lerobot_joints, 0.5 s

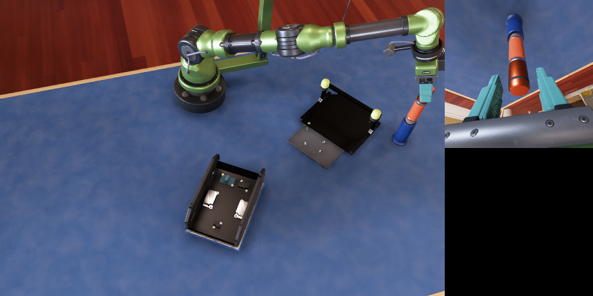R joints -42 63 71 32 -96 101 -17, 339 549 227, 17 29 -94, -85 52 0, 52. Camera 962 -178 1086, -55 15 -82, 26 97 0
{"j1.pos": -41.9, "j2.pos": 63.0, "j3.pos": 70.6, "j4.pos": 32.5, "j5.pos": -95.5, "j6.pos": 100.9, "j7.pos": -16.9, "grip.pos": 55}

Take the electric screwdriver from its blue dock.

{"j1.pos": -39.8, "j2.pos": 66.9, "j3.pos": 70.4, "j4.pos": 37.5, "j5.pos": -94.2, "j6.pos": 93.3, "j7.pos": -11.1, "grip.pos": 55}
